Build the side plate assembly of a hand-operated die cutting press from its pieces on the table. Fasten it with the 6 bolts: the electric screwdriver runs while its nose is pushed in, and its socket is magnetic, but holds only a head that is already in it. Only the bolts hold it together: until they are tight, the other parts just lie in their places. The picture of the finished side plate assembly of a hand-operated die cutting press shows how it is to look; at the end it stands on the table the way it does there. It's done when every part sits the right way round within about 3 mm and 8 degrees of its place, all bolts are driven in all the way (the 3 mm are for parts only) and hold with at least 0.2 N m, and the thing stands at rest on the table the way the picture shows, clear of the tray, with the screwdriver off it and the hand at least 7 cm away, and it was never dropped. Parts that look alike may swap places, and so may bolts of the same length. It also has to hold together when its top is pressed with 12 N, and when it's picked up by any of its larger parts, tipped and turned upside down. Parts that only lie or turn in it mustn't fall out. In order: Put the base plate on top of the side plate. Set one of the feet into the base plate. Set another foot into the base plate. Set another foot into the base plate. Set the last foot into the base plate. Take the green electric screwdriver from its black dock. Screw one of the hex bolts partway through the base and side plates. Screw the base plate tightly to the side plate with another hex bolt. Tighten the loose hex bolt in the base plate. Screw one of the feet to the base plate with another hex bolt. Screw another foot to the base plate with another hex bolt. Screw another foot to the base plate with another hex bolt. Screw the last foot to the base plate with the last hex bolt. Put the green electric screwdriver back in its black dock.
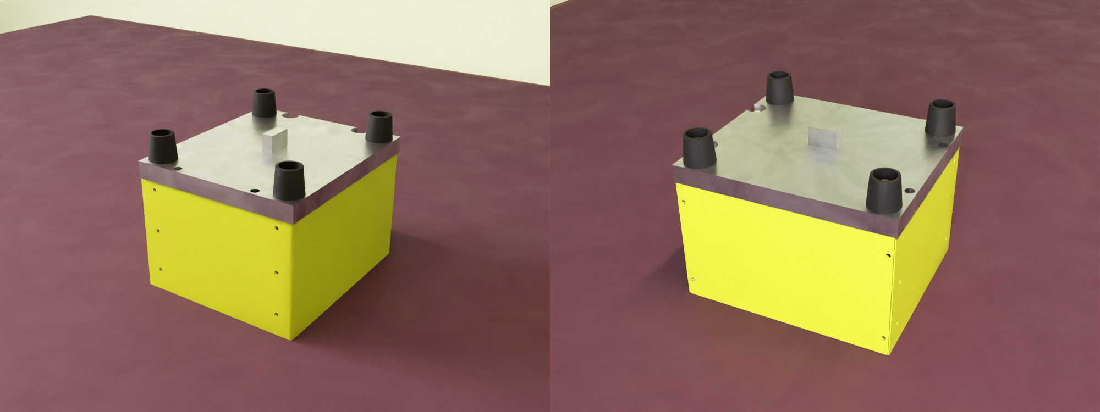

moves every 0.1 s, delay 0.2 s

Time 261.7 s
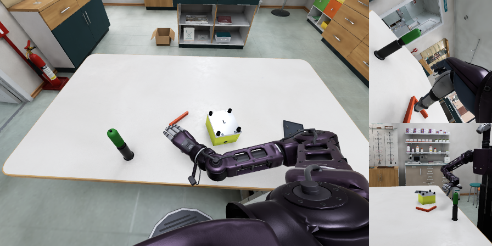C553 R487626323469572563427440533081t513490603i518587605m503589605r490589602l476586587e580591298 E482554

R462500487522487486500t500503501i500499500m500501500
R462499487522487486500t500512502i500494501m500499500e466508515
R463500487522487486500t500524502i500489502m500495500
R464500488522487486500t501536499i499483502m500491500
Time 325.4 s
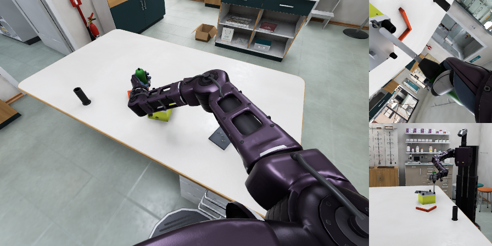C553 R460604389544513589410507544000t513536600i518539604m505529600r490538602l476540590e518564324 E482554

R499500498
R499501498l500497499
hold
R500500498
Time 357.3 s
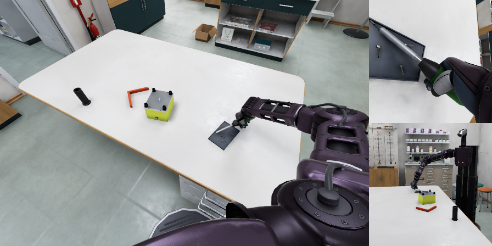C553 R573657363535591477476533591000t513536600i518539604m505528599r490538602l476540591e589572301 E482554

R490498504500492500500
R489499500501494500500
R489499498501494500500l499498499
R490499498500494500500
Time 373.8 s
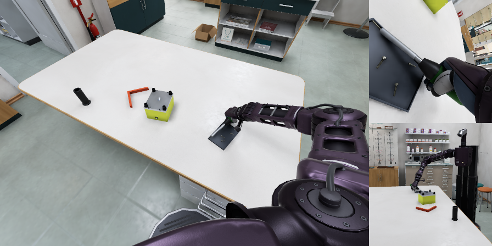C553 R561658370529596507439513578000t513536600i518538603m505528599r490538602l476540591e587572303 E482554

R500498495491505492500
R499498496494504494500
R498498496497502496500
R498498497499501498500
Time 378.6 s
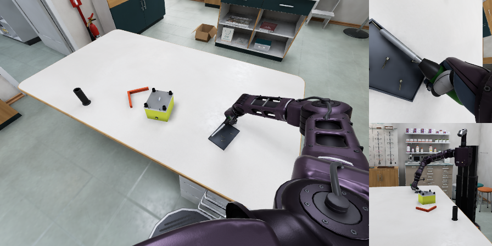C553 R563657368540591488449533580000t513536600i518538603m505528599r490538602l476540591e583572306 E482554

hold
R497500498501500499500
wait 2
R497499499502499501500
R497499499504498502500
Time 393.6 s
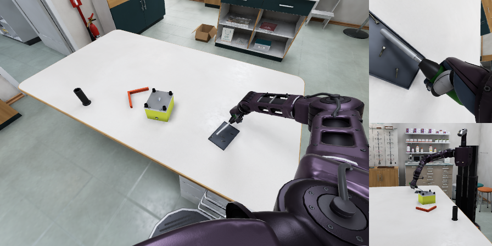C553 R569655367540591487452533581000t513536600i518538604m505528599r490538602l476540591e586568306 E482554

R496501495500504501500
R496501495500504501500
R497502497
R497503498500501500500
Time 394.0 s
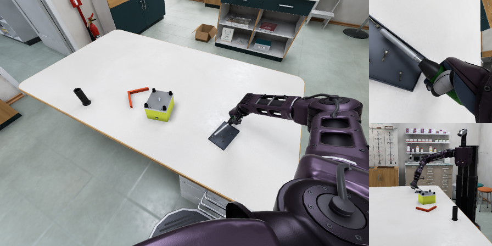C553 R567656366539591484457533584000t513536600i518538604m505528599r490538602l476540591e586568306 E482554

R497503498
R498502498
R498501498
R498500498
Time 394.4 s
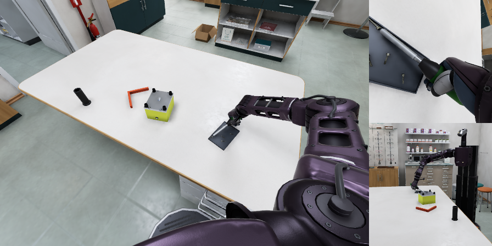C553 R566658365538591484458533584000t513536600i518538604m505528599r490538602l476540591e585570306 E482554

R497499498
hold
hold
hold
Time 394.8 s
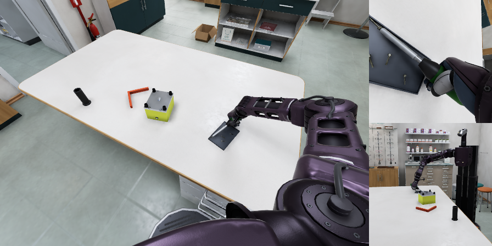C553 R566658365538591483458533584000t513536600i518538604m505528599r490538602l476540591e585570306 E482554

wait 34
R499499498
R498498498
R498498498
R497498498
R497499498
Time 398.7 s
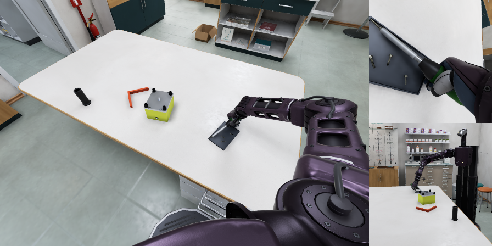C553 R566658364538591483458533584000t513536600i518538604m505528599r490538602l476540591e585570306 E482554

R497499500500499500500
R497499501500498500500
R496498502501497500500
R496498502501497499500
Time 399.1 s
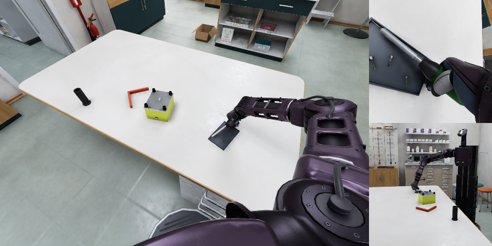C553 R565658365538591484457533584000t513536600i518538604m505528599r490538602l476540591e585570306 E482554

R496498502500497499500
R496499502500497500500
R497499502500497500500
R497499501501497500500
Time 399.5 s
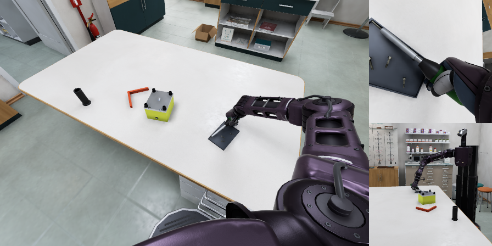C553 R564658366539591485453533582000t513536600i518538604m505528599r490538602l476540591e584570307 E482554

R496498501501497499500
R496498501
R497499501500498499500
R497499500
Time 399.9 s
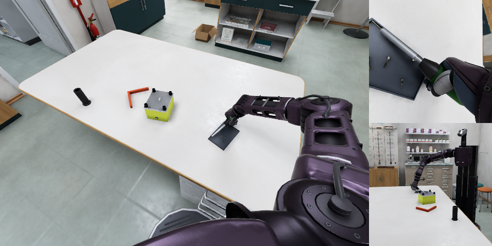C553 R563658367540591487451533581000t513536600i518538604m505528599r490538602l476540591e583570307 E482554

hold
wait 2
R498499499
hold
hold
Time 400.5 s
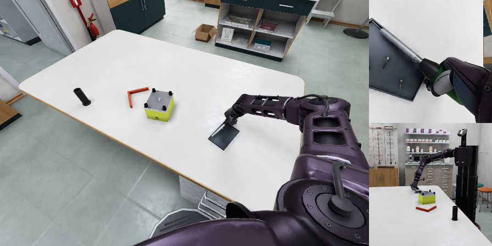C553 R563658368540591487450533580000t513536600i518538604m505528599r490538602l476540591e583570308 E482554

hold
hold
hold
hold
hold
Rl500497499
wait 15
Rl499497499
hold
hold
hold
R498499499
hold
hold
R498499498
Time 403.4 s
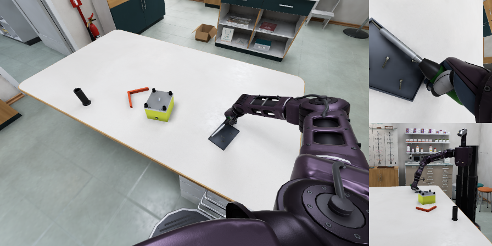C553 R563658368540591487450533580000t513536600i518538604m505528599r490538602l476540591e582570308 E482554

hold
R497499497
hold
R499498499
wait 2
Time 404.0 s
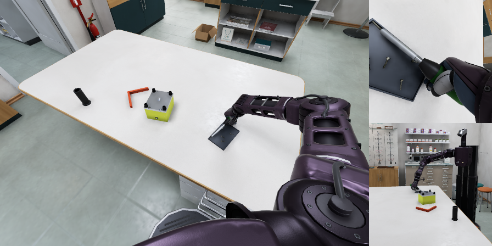C553 R563658367540591487450533580000t513536600i518538604m505528599r490538602l476540591e583570308 E482554

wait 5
R498499499
hold
R498499499501500500500
R497499499502499501500
R496499499504498503500
R496499500507496505500
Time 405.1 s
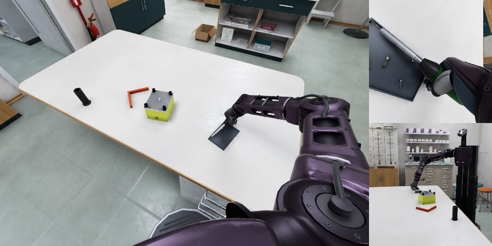C553 R563658368540591488449533580000t513536600i518538604m505528599r490538602l476540591e583570307 E482554

R496499501510495506500
R496499502512494508500
R495499502512494509500
R495498502513493509500
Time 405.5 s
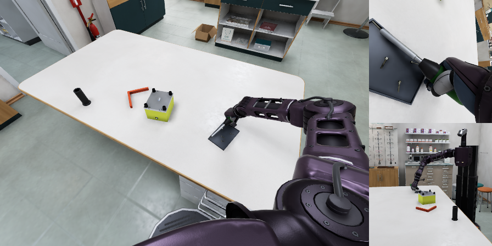C553 R562658369533594499443521579000t513536600i518538604m505528599r490538602l476540591e586571304 E482554

R495498502513493509500
R495498502513493509500
R495498502513493509500
R495498501513493509500
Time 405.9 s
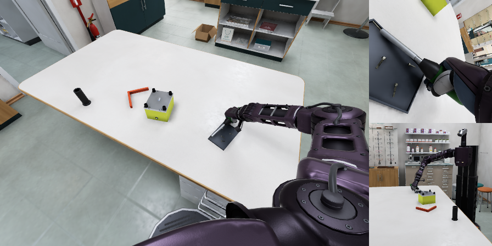C553 R560658371520596518434500575000t513536600i518538604m505528599r490538602l476540591e589573300 E482554

R495498501513493509500
R495498501513493509500
R495498501513493509500
R495497501513494509500
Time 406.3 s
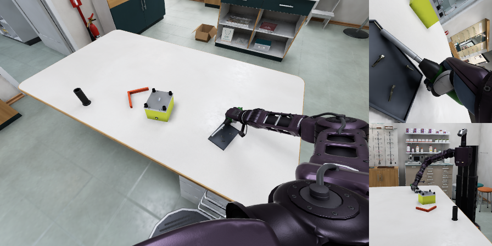C553 R558658373506593535428479567000t512536600i518538604m505528599r490538602l476540591e591578295 E482554

R495497501513494509500
R495497500511495507500
R496498500508496505500
R498499499503499501500
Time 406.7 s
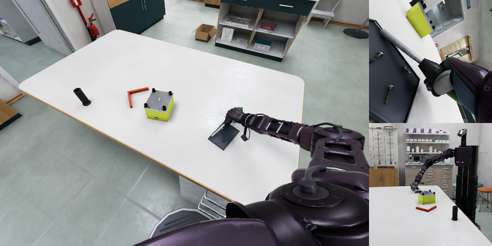C553 R557657374491586550427460555000t512536600i518538604m505528599r490538602l476540591e590583293 E482554

R499500498497502497500l499498499
R500501497492505493500
R501501496489507491500
R501501496488507490500
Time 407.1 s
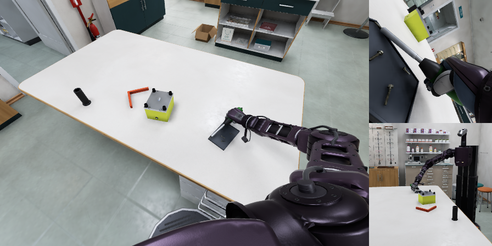C553 R557657374490586551427459554000t513537600i518538604m505528599r490538602l476540590e590583293 E482554

R501501496488507490500
R501501496488507490500
R501500495488507490500
R501499495488507490500
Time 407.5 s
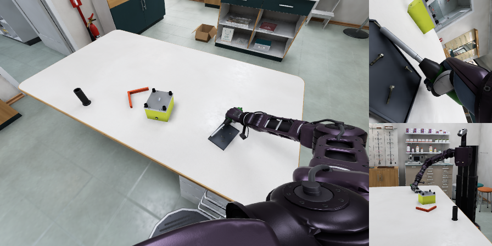C553 R558658373505593536428478566000t512537600i518538604m505528599r490538602l476540590e591577296 E482554

R501499495488508490500
R502499495488508490500
R501499495488507490500
R501499495487507489500
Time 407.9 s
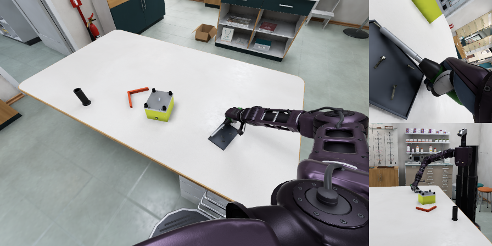C553 R560659371519596519434499575000t512537600i518538603m505528599r490538602l476540590e589571301 E482554

R501499495487507489500e487493515
R501498496488507490500
R500498496490506491500
R500498496492505493500
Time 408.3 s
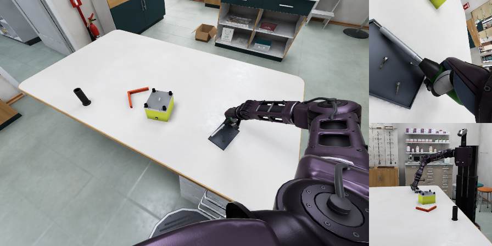C553 R562659369532595499442520579000t512537600i518538604m505528599r490538602l476540590e584569307 E482554

R499498497495503495500
R498498498498502497500
hold
hold
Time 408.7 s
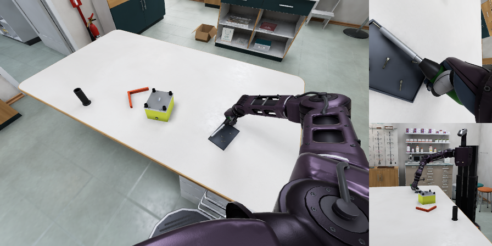C553 R562658367539591488449532580000t512537600i518538603m505528599r490538602l476541590e582568309 E482554

hold
hold
hold
hold
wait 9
